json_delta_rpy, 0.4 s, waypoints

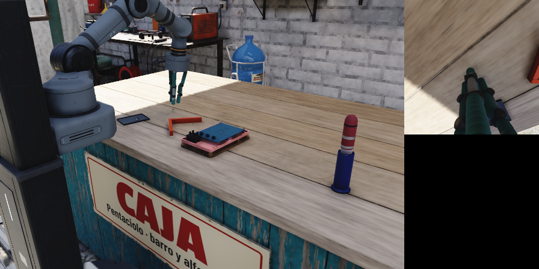R 593 166 813, -5 13 -99, 3 -99 -13, 19. Base. Camera -362 -892 1242, 67 63 -38, 68 -73 -2

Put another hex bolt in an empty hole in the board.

{"arm": {"position": {"x": 0.0, "y": 3.6, "z": -10.7}, "rotation": {"roll": -7.5, "pitch": -2.4, "yaw": -1.3}}}
